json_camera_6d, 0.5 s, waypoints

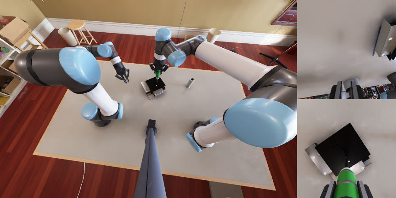R 74 -206 744, 0 39 92, 99 11 -5, 31. L -189 -160 841, 39 83 40, 92 -39 -9, 12. Camera 842, 0 -42 -91
{"right": {"position": [0.074, -0.206, 0.744], "rotation": [0.122, -0.914, 0.387, 0.992, 0.111, -0.052], "gripper": 0.031}, "left": {"position": [-0.189, -0.160, 0.841], "rotation": [-0.085, -0.399, 0.913, 0.916, -0.393, -0.087], "gripper": 0.012}}

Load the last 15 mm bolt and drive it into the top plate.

{"right": {"position": [0.074, -0.206, 0.743], "rotation": [0.120, -0.914, 0.388, 0.993, 0.108, -0.051], "gripper": 0.000}, "left": {"position": [-0.214, -0.191, 0.820], "rotation": [0.027, -0.754, 0.656, 0.990, -0.071, -0.122], "gripper": 0.012}}
